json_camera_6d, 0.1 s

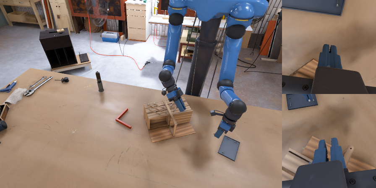R 249 88 1015, 47 88 1, -66 35 -67, 11. L 449 240 990, -18 78 60, -57 41 -71, 2. Base. Camera 948, -1 -75 -67
{"right": {"position": [0.249, 0.088, 1.015], "rotation": [0.593, -0.306, -0.745, -0.655, 0.354, -0.667], "gripper": 0.011}, "left": {"position": [0.449, 0.240, 0.990], "rotation": [0.800, 0.474, -0.367, -0.571, 0.414, -0.709], "gripper": 0.002}, "base": [0.000, 0.000, 0.000]}

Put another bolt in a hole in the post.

{"right": {"position": [0.265, 0.105, 0.980], "rotation": [0.604, -0.434, -0.668, -0.601, 0.302, -0.740], "gripper": 0.011}, "left": {"position": [0.406, 0.224, 0.980], "rotation": [0.752, 0.594, -0.285, -0.569, 0.368, -0.735], "gripper": 0.000}, "base": [0.000, 0.000, 0.000]}
